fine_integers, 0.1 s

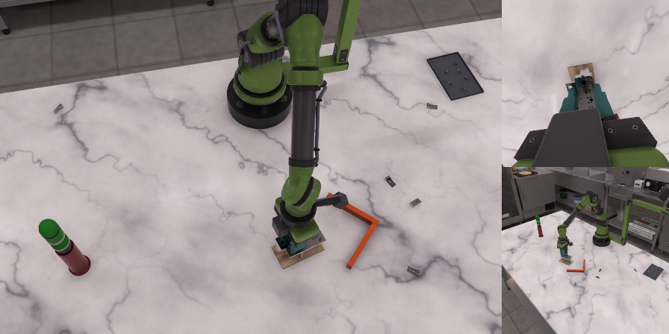R 417 -16 68, 0 0 -100, -97 -25 0, 33. Camera 816 -187 1096, -49 10 -86, 20 98 0
41674,-1555,6846,-24813,19178,15,3274

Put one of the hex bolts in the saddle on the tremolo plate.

41674,-1555,7046,-24811,19177,19,4177
